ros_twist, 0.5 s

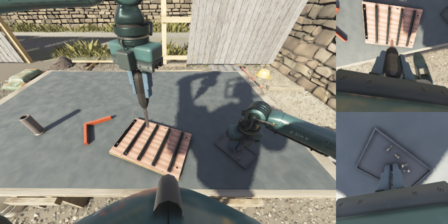R 410 -290 17, 0 0 -100, -7 -100 0, 6. L 406 71 312, 0 0 -100, -46 -89 0, 30. Base. Head 0 43. Camera 112 0 505, 73 0 -68, 0 -100 0

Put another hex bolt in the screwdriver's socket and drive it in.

right_twist: {linear: {x: 0.001, y: -0.002, z: 0.004}, angular: {x: 0.00, y: 0.00, z: 0.00}}
right_gripper: {position: 0.021}
left_twist: {linear: {x: 0.000, y: 0.000, z: 0.000}, angular: {x: 0.00, y: 0.00, z: 0.00}}
left_gripper: {position: 0.000}
cmd_vel: {linear: {x: 0.000, y: 0.000}, angular: {z: 0.000}}
head: {pan: 0.00, tilt: 0.00}
